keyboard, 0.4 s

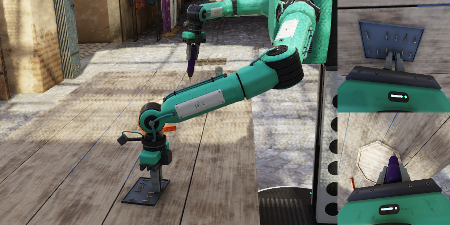R 93 384 2024, -13 99 0, 81 11 58, 33. L -62 574 1091, 1 100 0, 36 0 93, 9. Base. Camera 589, -2 31 95, 100 5 0

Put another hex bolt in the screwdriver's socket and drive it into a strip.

R> a2 s1 x10
